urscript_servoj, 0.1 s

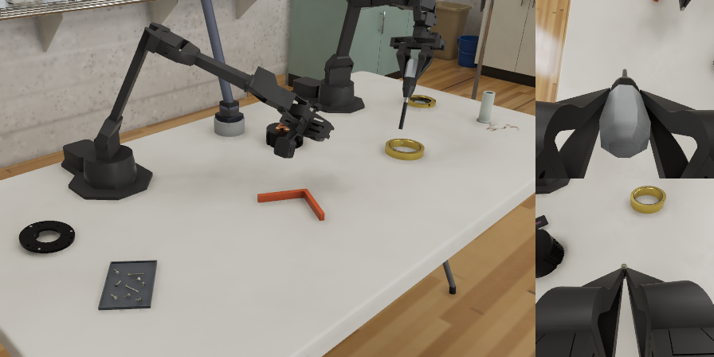R joints 40 26 88 52 46 97, 407 -27 108, -2 73 -69, 100 3 0, 2. L joints 22 18 64 18 80 -65, 506 221 255, 17 -39 -90, -99 -8 -15, 33. Camera 1310 -1138 703, -63 63 -45, 70 71 2
servoj([0.6972, 0.4553, 1.5369, 0.9114, 0.8087, 1.6914]) # right
rq_move(248) # right
servoj([0.3897, 0.3119, 1.1104, 0.3082, 1.4018, -1.1342]) # left
rq_move(127) # left

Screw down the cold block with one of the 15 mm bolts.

servoj([0.7176, 0.4467, 1.5419, 0.9114, 0.7956, 1.7072]) # right
rq_move(255) # right
servoj([0.4570, 0.2830, 1.1679, 0.3329, 1.3565, -1.2002]) # left
rq_move(144) # left
